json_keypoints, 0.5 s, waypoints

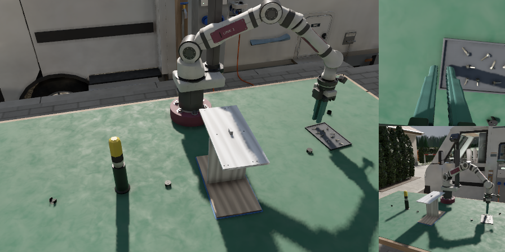R 207 452 37, 1 -1 -100, 100 10 1, 12. Camera 1079 -308 745, -78 22 -58, 27 96 0
{"arm": {"points": [205.6, 452.7, 156.6, 190.6, 450.1, 36.5, 222.7, 453.3, 36.7]}}

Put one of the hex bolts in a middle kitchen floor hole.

{"arm": {"points": [208.2, 452.5, 133.9, 191.7, 450.5, 14.0, 223.8, 453.6, 13.8]}}
